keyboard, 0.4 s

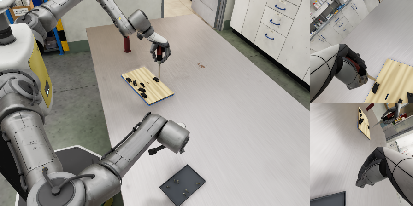R 101 719 539, 34 94 4, -10 -1 100, 0, tips 19 44 122, 20 56 123, 7 48 69, -11 46 61. L 26 637 1040, -3 100 -2, -100 -3 -5, 19, tips 15 -30 133, 27 -64 135, 7 -67 134, -11 -46 60. Base. Camera 794, 0 67 74, 100 0 0

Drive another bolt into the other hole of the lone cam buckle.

R> a4 f5 w66 i3 q23 l11 L> d25 r24 s54 k8 e1 j3 x15
